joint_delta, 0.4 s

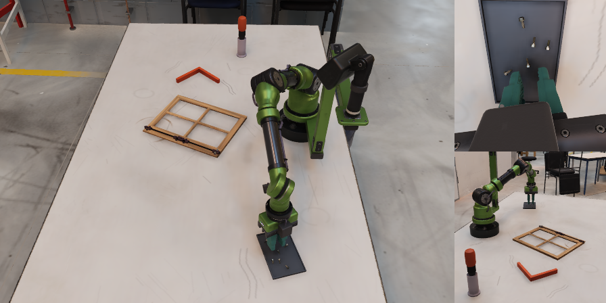R joints -54 60 44 69 -61 76 -41, 113 537 35, -2 4 -100, 88 47 0, 22. Camera 219 1229 1043, 3 -72 -69, -100 -4 -1

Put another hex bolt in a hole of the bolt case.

R504506498513500475520489
